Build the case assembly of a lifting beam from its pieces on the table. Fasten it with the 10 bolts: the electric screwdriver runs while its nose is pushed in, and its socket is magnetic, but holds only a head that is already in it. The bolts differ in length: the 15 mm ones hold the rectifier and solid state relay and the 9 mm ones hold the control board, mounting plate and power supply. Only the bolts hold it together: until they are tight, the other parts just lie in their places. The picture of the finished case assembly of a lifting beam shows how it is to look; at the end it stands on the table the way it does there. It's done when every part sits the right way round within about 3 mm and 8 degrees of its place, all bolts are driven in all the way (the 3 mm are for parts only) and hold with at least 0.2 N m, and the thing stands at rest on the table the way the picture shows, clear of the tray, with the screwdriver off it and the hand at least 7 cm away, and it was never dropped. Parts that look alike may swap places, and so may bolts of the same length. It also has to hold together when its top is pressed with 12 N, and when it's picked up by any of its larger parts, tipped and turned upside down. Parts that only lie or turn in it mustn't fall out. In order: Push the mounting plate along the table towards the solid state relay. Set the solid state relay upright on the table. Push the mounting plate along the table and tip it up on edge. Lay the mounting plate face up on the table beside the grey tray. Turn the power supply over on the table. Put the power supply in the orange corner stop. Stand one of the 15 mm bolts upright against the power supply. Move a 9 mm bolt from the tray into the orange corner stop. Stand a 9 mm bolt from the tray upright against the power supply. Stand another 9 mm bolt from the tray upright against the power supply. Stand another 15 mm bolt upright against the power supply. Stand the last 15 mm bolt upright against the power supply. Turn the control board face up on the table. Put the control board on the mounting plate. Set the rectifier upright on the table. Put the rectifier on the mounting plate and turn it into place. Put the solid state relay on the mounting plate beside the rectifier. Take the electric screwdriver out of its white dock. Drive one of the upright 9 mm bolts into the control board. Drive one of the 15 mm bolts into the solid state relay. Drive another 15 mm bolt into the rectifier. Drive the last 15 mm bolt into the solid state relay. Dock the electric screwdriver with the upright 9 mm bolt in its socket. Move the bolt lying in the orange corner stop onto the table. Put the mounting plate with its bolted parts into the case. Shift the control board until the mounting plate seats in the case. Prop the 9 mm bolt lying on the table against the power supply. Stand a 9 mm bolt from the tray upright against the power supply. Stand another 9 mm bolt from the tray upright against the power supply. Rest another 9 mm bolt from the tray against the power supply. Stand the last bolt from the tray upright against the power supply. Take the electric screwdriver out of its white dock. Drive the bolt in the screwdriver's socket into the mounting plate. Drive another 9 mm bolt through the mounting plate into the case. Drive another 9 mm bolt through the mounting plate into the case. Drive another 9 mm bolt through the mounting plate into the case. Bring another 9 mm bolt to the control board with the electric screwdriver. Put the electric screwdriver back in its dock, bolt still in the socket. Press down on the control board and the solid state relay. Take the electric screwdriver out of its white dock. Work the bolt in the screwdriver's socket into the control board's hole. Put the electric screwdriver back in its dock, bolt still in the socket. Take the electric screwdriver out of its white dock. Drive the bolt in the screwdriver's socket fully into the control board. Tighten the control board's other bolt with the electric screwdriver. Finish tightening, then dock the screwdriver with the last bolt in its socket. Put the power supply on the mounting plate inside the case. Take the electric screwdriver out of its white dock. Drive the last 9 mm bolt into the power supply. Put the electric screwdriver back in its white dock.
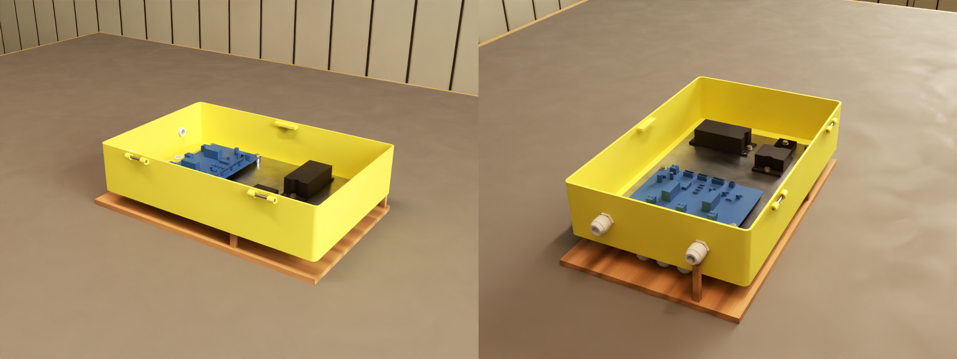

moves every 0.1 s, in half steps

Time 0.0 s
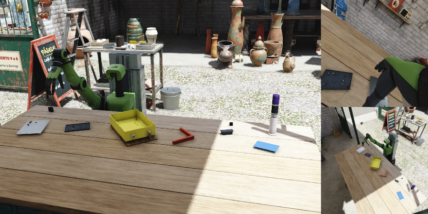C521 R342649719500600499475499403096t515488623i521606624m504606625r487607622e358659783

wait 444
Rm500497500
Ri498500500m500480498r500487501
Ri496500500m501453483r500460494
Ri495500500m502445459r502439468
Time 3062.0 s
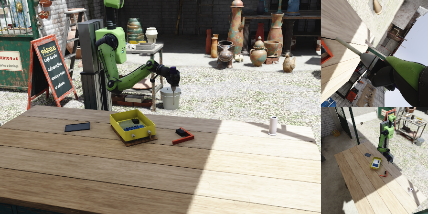C521 R518633688515514402598514517000t537565603i520534573m505534572r491530567e425653746

R521502455503504501500
R526510439503504501500t497510493
R528522429500504500500
R525538426
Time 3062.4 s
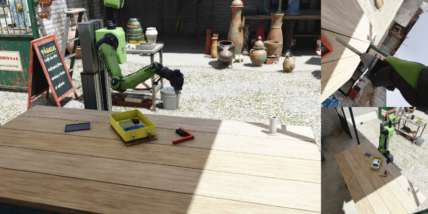C521 R522635675511514402598514513000t537565602i519534573m505534572r491530567e432650746

R520554435r500510481
R515566453
R511566473503498501500
R506562488503496501500i502511483
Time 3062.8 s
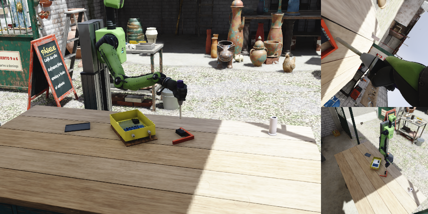C521 R525648664511514402598514513000t537565602i520534572m505534572r491530567e437648747

R504550498m500508483
R504540503502496499500
R504528505
R503522505
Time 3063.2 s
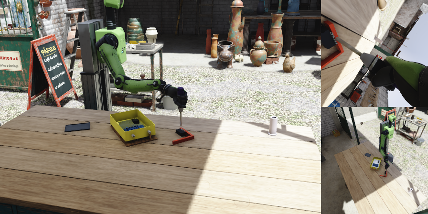C521 R526656662514514402598514516000t537565602i520535573m505534572r491530567e437649748

R503514505503498501500r499510481
hold
hold
hold
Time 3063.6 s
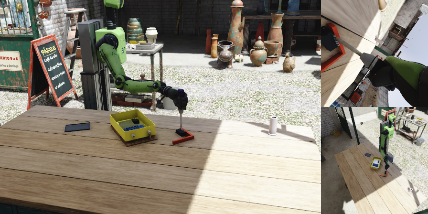C521 R526658663514514402598514516000t537565602i520535573m505534572r491530567e437649749

hold
Rr499510482
Rt497509495
hold
hold
hold
hold
hold
hold
hold
hold
hold
Rt497510494
hold
hold
hold
Rt497510493
hold
hold
hold
Ri502511482
hold
hold
hold
hold
hold
hold
hold
hold
hold
Rt497509494
hold
hold
hold
hold
Rt497509495
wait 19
Rt497509494
hold
hold
hold
hold
hold
hold
R501500502
R497500484500502500500
R491502462501506502500
R479502459501508502500
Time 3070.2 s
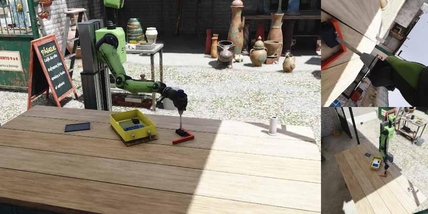C521 R525659658512514402598514514000t537565602i520534573m505534572r491530567e439647748

R469504472
R473508489502502499500
R483510497
R495514503
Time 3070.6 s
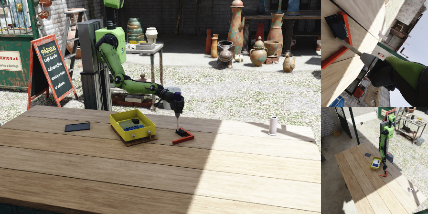C521 R520660654509514401598514511000t537565602i520534573m505534572r491530567e437646746

R499516503
R504514505
R505508506
R506504508
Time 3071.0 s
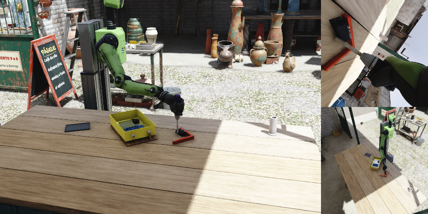C521 R520663654510514402598514512000t537565602i520534573m505534572r491530567e437647746

R505502506501498502500
R506500508
R508498507
hold
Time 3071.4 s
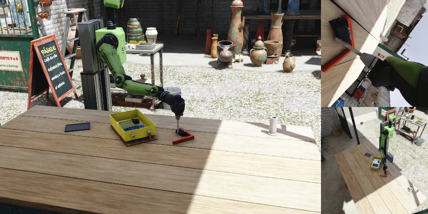C521 R521664654510514402598515513000t537565602i520534573m505534572r491530567e438647747

Ri501511482
R496498502502500499500
R491496500
R491488500502502499500
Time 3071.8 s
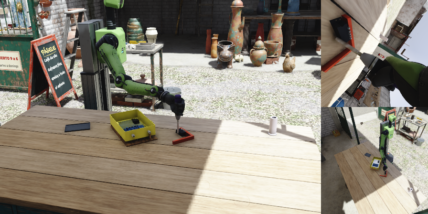C521 R521664654510514401598515512000t536565602i519535573m505534572r491530567e438647747

R495482503
R503476505
R505478506
R505484506
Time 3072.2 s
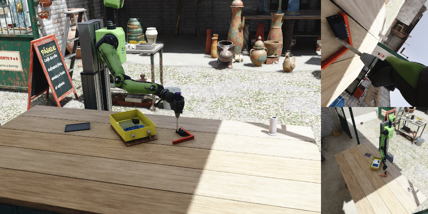C521 R520660654509514401598515511000t536565602i519535573m505534572r491530567e437646746

Ri502511482
hold
hold
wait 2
R514498529503496501500
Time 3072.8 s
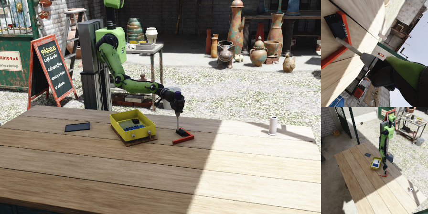C521 R521659654509514401598515511000t536565602i519535573m505534572r491530567e437646746

R531496565503490501500
R539500577502488499500
R530502559502490499500
R516508534502494499500
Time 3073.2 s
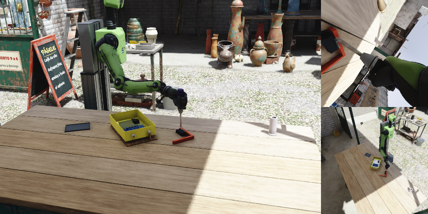C521 R527659666516514402597515518000t536565602i519535573m505534572r491530567e436651749

R507512514
R503512505
R503510505500498500500
R501508506
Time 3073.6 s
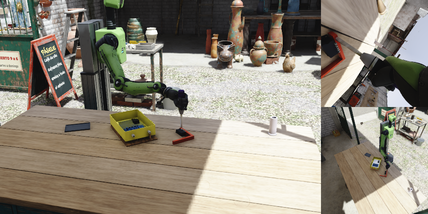C521 R528661667517514403597514519000t536565602i519535573m505534572r491530567e436652750

R500506504
R500504504503500501500
hold
hold
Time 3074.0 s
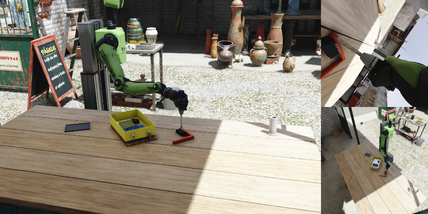C521 R528662668518514403597514520000t536565602i519534573m505534572r491530567e436652750

hold
Ri503510482
hold
Rr499510483
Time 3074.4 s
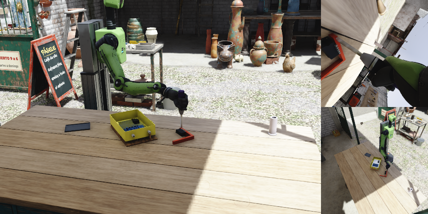C521 R528662668518515403597514520000t537565602i520534573m505534572r491530567e436653751

hold
hold
hold
hold
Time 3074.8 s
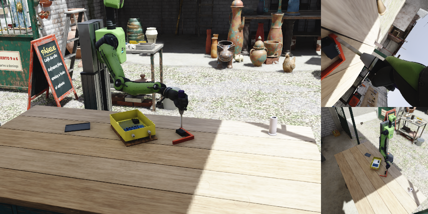C521 R528662668518515403597514520000t537565602i520534573m505534572r491530567e436653751

hold
Ri502511482
hold
Rt498509495
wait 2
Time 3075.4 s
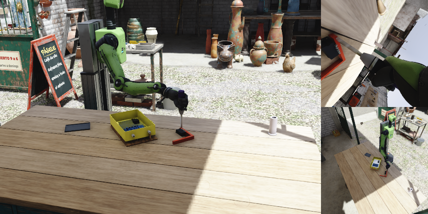C521 R528662668518515403597514520000t537565602i520534573m505534572r491530567e436653751

hold
R499498498t497509494
R499492498
R498486492500502500500
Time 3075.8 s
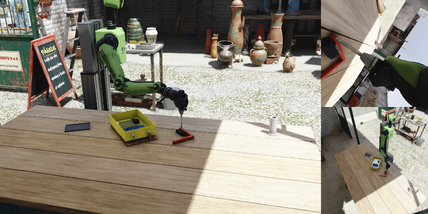C521 R528662668517515403597515519000t537565602i520534573m505534572r491530567e436653750

R496480482500504500500
R496482478
R498492477500504500500
R499498485
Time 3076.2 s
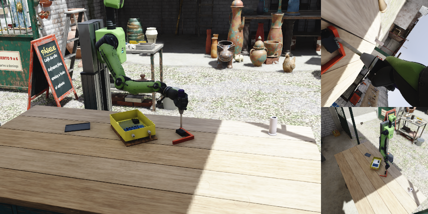C521 R527660663515514402597515517000t537565602i520534573m505534572r491530567e438650749

hold
R499498503
Rm500508484
hold
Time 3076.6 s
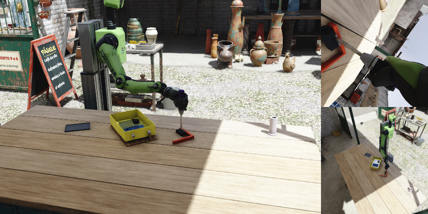C521 R527660662514514402598515516000t537565602i520534573m506534572r491530567e438649749

hold
hold
Rt496509494
Ri501511482
hold
hold
hold
hold
hold
hold
Ri502511482
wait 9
Ri503510482
Rt498509495
hold
hold
hold
Rt497509494
hold
hold
Ri502511482
hold
hold
hold
hold
hold
hold
hold
hold
Rr500510482
Ri501511482
hold
hold
hold
hold
hold
hold
hold
Rr499510483
Ri502511482
hold
Rm499508484
hold
hold
hold
hold
Rt497509495
Rm500508484
hold
hold
R504502509
R506504513502498499500
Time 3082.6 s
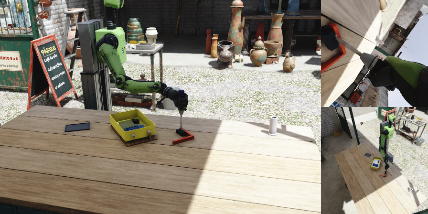C521 R527660662514514402598515516000t537565603i519534573m505534572r491530567e438649749

R505504511
Rt497509494
R500500504503500501500
hold
hold
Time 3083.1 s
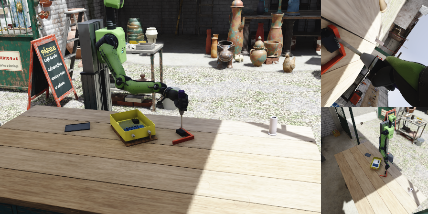C521 R527660663515514402597515517000t537565602i519534573m505534572r491530567e438650749

hold
hold
hold
Rm500508484
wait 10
Rr499510482
hold
hold
Ri503511482
hold
hold
hold
hold
R502502504
R501504502i502511482
hold
R498500501
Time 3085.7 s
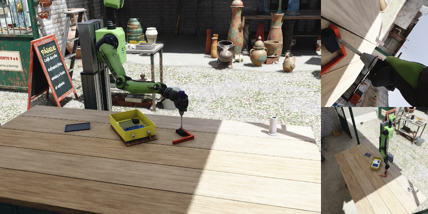C521 R527661663515514402597515517000t537565602i520534572m505534572r491530567e438649749

hold
R498500501
R500502500
Rr499510483
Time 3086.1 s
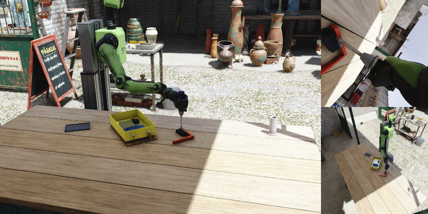C521 R527661662515514402598514517000t537565602i520534572m505534572r491530567e438649749

R501504502
R501506502
R500506500
hold
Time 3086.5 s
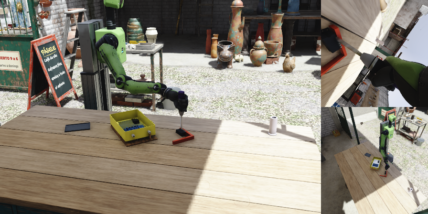C521 R527661663515514402598514517000t537565602i520534573m505534572r491530567e439649749

hold
hold
R501504502m501508484
R502502504
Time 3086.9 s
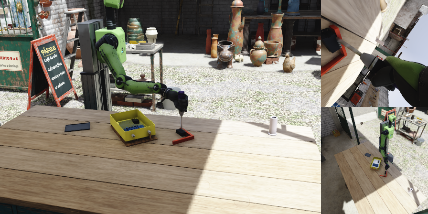C521 R527661663515515402598514517000t537565602i520534572m506534572r491530567e439649749

R502500504
R502494504
R502492504m500508484
R499486503
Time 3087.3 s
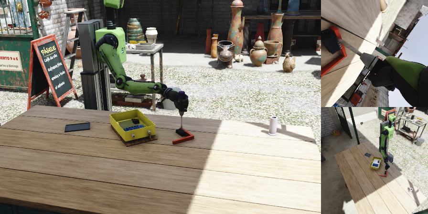C521 R527662663515515402597515517000t537565602i520534572m506534572r491530567e439650749

R499482503
R499480503
R499476503502502499500
R499476503
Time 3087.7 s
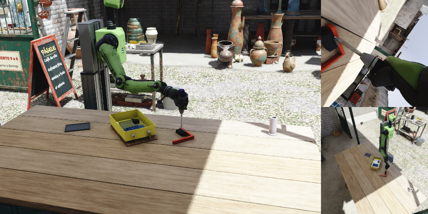C521 R527658663514514402598515516000t537565602i520534572m506534572r491530567e438649749

R500484504
hold
Ri501511482m499508484
hold
hold
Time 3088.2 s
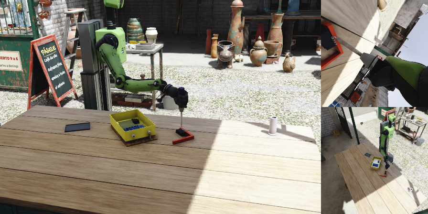C521 R527656663514514402598514516000t537565602i519534573m505534572r491530567e438649748

hold
Rt497509494
Ri502511482
Rm500508484
hold
hold
hold
hold
Rt497509495
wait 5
